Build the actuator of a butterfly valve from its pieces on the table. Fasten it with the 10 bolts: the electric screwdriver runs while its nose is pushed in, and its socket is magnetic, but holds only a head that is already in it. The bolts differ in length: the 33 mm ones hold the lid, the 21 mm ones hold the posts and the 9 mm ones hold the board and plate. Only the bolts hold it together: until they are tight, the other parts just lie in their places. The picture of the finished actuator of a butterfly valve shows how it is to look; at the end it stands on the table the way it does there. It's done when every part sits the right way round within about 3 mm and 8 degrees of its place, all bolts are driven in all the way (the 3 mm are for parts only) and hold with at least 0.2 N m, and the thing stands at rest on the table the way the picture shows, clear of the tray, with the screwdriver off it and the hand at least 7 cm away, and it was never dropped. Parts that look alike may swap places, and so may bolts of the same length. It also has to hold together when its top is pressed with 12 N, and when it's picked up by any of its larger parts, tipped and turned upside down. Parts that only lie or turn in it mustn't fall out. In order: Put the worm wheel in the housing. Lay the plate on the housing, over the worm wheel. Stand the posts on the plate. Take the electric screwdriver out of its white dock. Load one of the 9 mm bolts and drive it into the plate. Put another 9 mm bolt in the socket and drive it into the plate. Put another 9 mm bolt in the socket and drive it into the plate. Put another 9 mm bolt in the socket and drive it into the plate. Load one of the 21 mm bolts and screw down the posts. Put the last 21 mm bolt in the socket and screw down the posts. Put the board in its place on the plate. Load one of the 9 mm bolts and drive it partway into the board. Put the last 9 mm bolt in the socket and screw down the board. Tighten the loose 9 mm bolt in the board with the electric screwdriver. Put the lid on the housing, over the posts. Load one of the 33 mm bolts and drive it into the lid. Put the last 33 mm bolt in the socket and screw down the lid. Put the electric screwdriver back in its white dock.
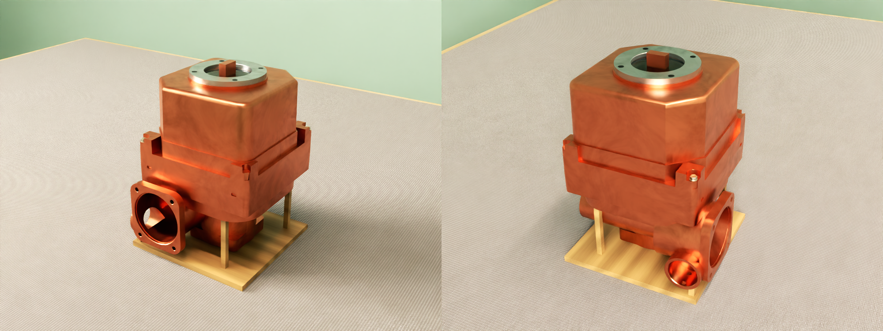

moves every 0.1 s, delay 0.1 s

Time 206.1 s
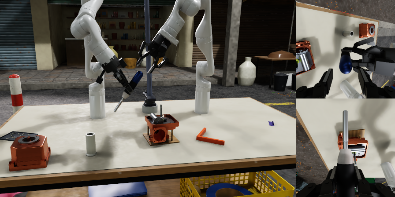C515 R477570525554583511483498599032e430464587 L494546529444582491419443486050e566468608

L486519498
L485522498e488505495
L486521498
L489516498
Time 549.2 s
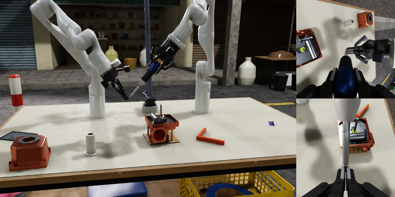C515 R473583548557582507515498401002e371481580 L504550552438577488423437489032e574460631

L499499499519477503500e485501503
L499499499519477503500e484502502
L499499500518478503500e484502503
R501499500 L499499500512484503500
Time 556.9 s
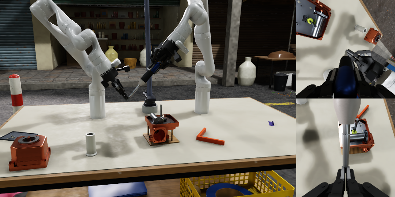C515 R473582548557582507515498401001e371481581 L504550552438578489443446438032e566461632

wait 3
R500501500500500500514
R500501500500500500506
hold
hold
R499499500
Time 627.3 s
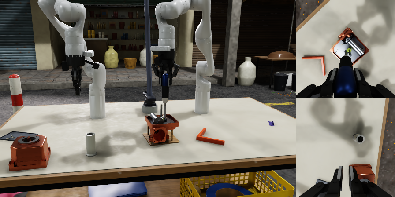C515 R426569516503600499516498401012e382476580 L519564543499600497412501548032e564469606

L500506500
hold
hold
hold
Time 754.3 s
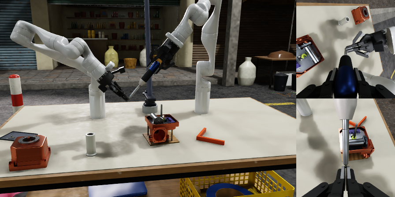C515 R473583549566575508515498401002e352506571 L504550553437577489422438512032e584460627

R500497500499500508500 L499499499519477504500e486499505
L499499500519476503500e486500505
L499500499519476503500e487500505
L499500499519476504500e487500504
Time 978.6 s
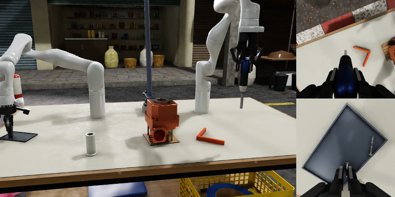C515 R333629542503600499543498410008e324526615 L599544517501600499402501518032e596473595

hold
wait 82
R500501500
R500502500
R500503500
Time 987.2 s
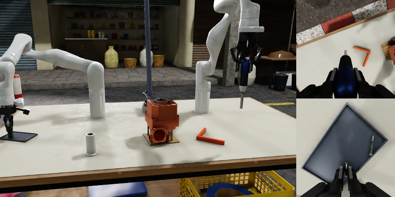C515 R333630542503600499543498410008e324526615 L599544517501600499402501518032e596473595

R500503499
hold
R500500500
hold
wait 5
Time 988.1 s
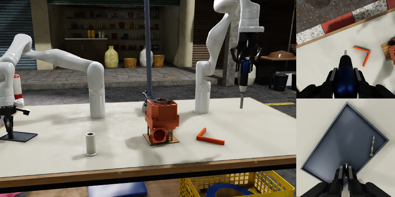C515 R333630542503600499543498410008e324526615 L599544517501600499402501518032e596473595

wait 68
R500501499
R500501500500500500495
hold
hold
hold
R500501500
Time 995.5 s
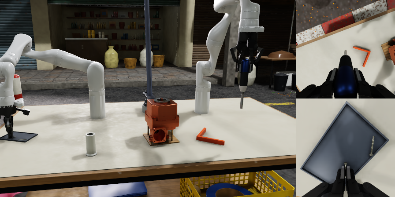C515 R333630542503600499543498410002e324526615 L599544517501600499402501518032e596473595

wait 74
R501500500 L499499500
R501495500 L494497502500501501500
R505488500500500499500 L487494505499503503500
R516480500501501496500 L475490510498506505500
R531478501502502492500 L465488514498507507500
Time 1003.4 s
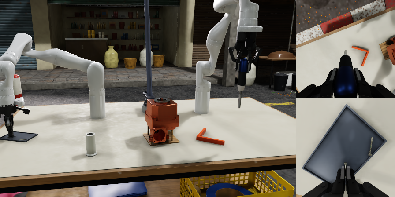C515 R335627542504600499543497410002e325524616 L595543519498600498402498521032e596471598

R544481501502502489500e502495497 L456489517498509509500
R551485501502503488500 L451490517497510510500
R554487501503503487500e500502493 L449493517497510510500
R554486501503503487500 L449495517497510510500
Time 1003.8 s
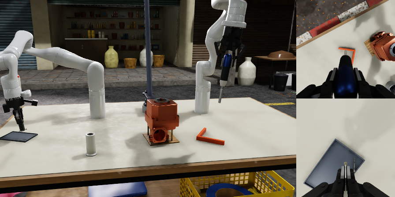C515 R351620543517599501539494408002e326522615 L579540525486599496406488533032e594468605

R554485502503503486500 L449498517496511511500
R554484502504503486500e499505492 L449498516495511511500
R556484502504503486500 L449498517495510510500
R557486502504503486500 L449498517495510510500
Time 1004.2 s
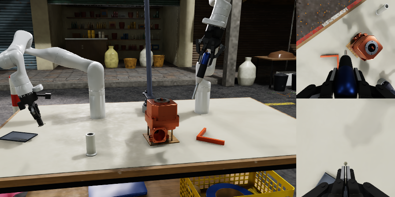C515 R373613543535594504533491406002e326522612 L558539532471595494415477548032e593464614

R556486502503503486500 L449499517495510510500
R555486502504503486500e497512489 L450502516494509510500
R555486502504502486500 L449504517494509511500
R555486502504502486500 L449507517493509511500
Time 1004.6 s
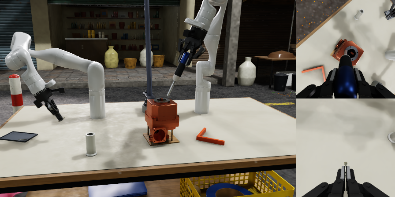C515 R400606544555583507527491404002e326525605 L533540541455589491428470562032e591462622

R555486502504503487500 L451510517493509510500
R554486502504503487500 L454513517493509509500
R554485502504502486500e498519482 L459515515494507508500
R554485502504502486500 L465516513494506508500
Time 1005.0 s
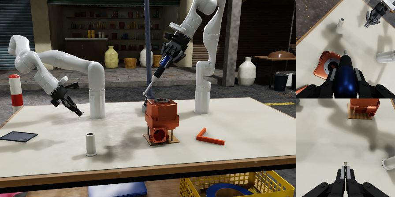C515 R420600544567573509522492403002e326528600 L515544547444582490440467573032e590461624

R553486502504503486500 L476512508496504506500
R553487502505503486500 L487507504498502503500
R553487502505502486500 L495502501499501502500
R554486502504502487500
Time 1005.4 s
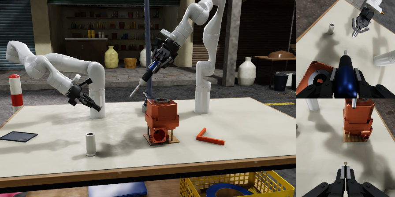C515 R443594545580558511518494402002e326535590 L504550551437577489447468578032e590461623

R551486502504502488500 L501500499
R544488502504502489500
R531492502503502491500
R518495501501501494500
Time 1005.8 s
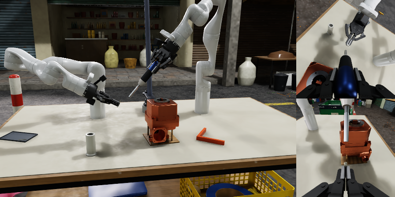C515 R465588546590542513515498401002e330545576 L504550551436576489448467579032e590461623

R508498500
hold
R500500500
hold
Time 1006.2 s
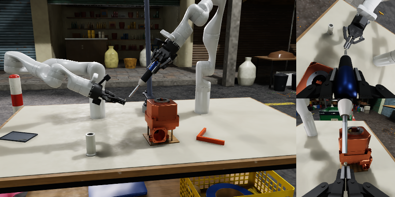C515 R468587546591539513515498401002e330546575 L504550551436576489448467579032e590461623

hold
hold
hold
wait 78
R502499500
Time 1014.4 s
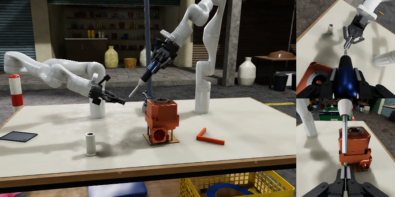C515 R468587546591539512514498401002e330546576 L504550551436576489448467579032e590461623

R506497502
R509495503
R509494503
R507495502
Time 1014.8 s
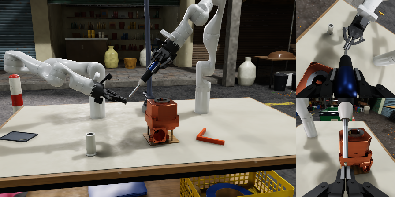C515 R471585547591539512514498401002e332544574 L504550551436576489448467579032e590461623

R505497501
R503498500
R503499500
R502499500500500503500
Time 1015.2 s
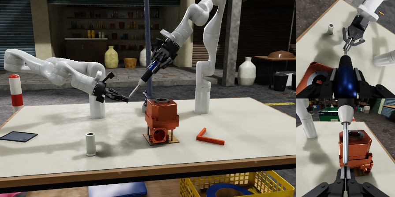C515 R473584547591539512514498401002e332543573 L504550551436576489448467579032e590461623

R501498500499500509500
R499497499498500513500
R500496500497500515500
R500497500497500514500 L498500500504495502500
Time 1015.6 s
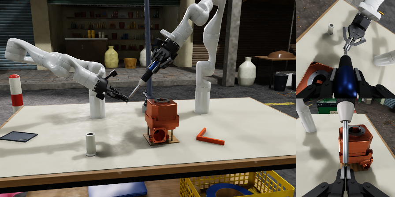C515 R473584547583554511514499401002e339524572 L504550551436576489448468579032e590461623

R500496500497500513500e524456501 L499500501513485503500e489498505
R500497499498500511500 L498500501519477504500e482498508
R501497499499500507500 L498500501520475504500e482498509
L498500501520475503500e484499507
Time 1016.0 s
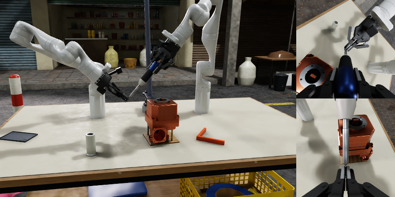C515 R472583547574567510515498401002e348509573 L504550551436576489431450552032e585460626

R501498500 L498500501520476503500e485499505
L499501501520476504500e485499505
L499500501520476504500e485500504
L499500501520477503500e486500504
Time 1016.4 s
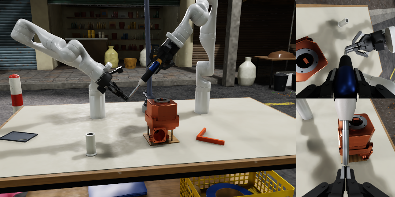C515 R473583547573567510515498401002e348508573 L504550551436576489423437508032e579460628

L498500501520477503500e486500504
L499500501518478503500e487500504
R501498500 L499501501512486502500
hold
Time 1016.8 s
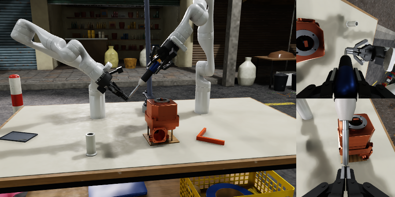C515 R473583547573567510515498401001e348508573 L504549551437577488428437471032e574460630

hold
hold
hold
hold
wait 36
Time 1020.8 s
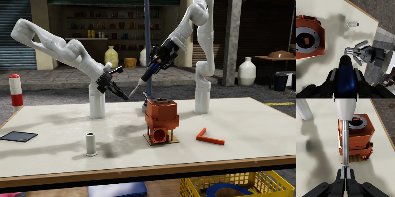C515 R473583547573567510515498401001e348508573 L504549551437577488429437470032e574460630

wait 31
R501500500500500500506
hold
hold
hold
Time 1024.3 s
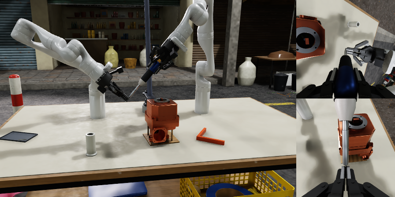C515 R473583547573567510515498401012e348508573 L503550552437577489428437470032e574460630

R499500500
R494497499
R488493497
R479488496501501500500
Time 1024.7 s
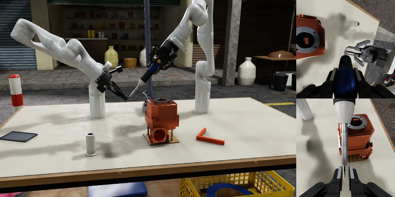C515 R470581547573567510515498401012e347508575 L503550552437577489428437470032e574460629

R472485495502502500500 L501497500
R469493495506507503500 L502493501500500499500
R470504497511511506503 L503487501500500498500
R468512498515515508503 L505476503501500495500
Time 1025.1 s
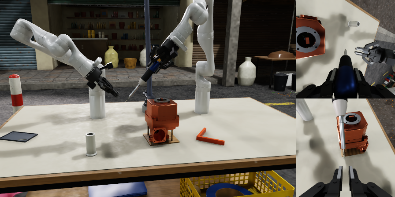C515 R459578545571569508505507400012e343506584 L504547552438578489427438470032e575460630

R464514498517519508503 L508465505501500493500
R463515497517520509503 L511455507501500490500
R464516496517520509495 L514454509502500488500
R465515495517520509500 L517460512503501484500
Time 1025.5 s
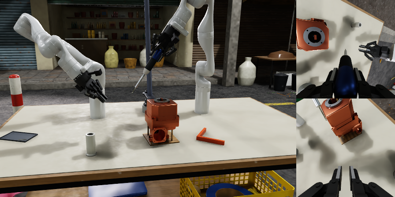C515 R446584543566575507479527406015e344501591 L508533554448585491421448469032e576459634

R464513496516520509500 L522470512503501480500
R464514497515521509500 L525485513504500477500
R464515497514521509500 L527498514504500476500
R463515497514522509500 L525511513504500477500
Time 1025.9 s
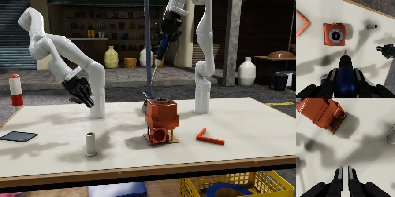C515 R429591541557582506445544429009e349493596 L519523560479598495408479467032e571460632

R462515497514522509500 L521520511504500480500
R462516497514522509503 L513530508503500487500
R463516496513522509503e508493498 L506535504501500493500
R463515496512523509500 L502536501
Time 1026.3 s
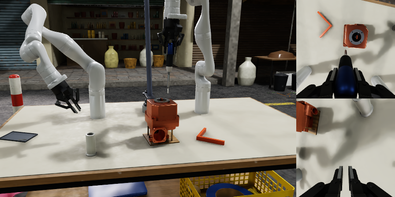C515 R413598539549587506421548462012e353489597 L525535563500600498406499466032e567461630

R463515496512524509496 L501534501
R463515496512524509500 L502526501
R463515496511523509500 L501517500
R463514497510523509500 L500507500
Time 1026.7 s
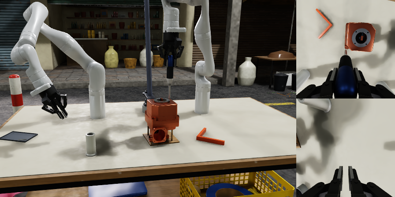C515 R396605536540591506409540501007e356487594 L525546563500600498406500466032e567461630

R463513497510524509500 L500502500
R462513497509525509500e504499493
R463515497509525509500
R463517497508525509500 L500499500501500500500
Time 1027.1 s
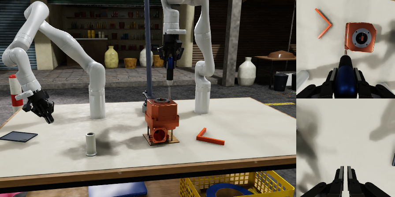C515 R379611535531595506412526539007e358486591 L525547563500600498406499466032e567461630

R464517496508525508500
R463517496507525508500
R463517497507525509500
R464515497506525509500
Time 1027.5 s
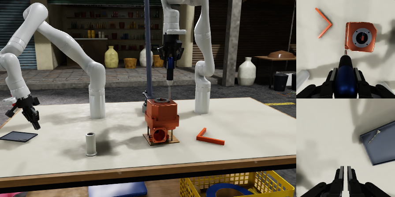C515 R363619534523597507431511571007e359488585 L525547563500600499406500466032e567461630

R466513496505524508500
R471511497504520506500e499506491
R478510497503515505500
R485507499502511504500
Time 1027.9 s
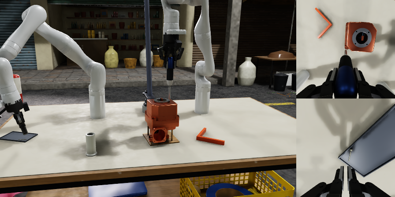C515 R350624533516598508455500589007e358491581 L525547563500600499406500466032e567461630

R491503499501507503500
R496501500501503502500
hold
R500500500
